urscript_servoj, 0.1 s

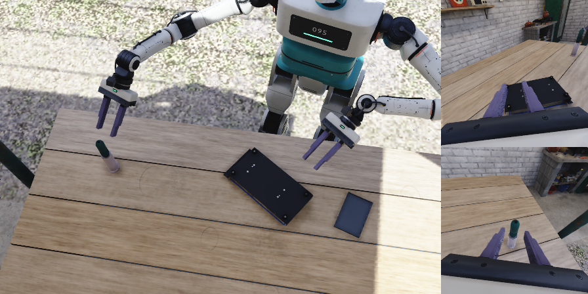R joints 42 53 -11 70 52 -64 -2, 655 -577 229, 73 -10 -68, -14 -99 -1, 52. L joints 64 63 -90 139 2 -53 -102, 488 122 215, 82 -38 -42, -42 -91 0, 40. Torso joints 370. Base. Camera 1207 166 1661, -40 -22 -89, -41 91 -4
servoj([0.7334, 0.9316, -0.1986, 1.2297, 0.9035, -1.1204, -0.0265]) # right
rq_move(152) # right
servoj([1.1167, 1.0957, -1.5686, 2.4207, 0.0314, -0.9292, -1.7726]) # left
rq_move(175) # left
set_torso([0.370])
set_base([0.000, 0.000, 0.0000])

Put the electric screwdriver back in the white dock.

halt
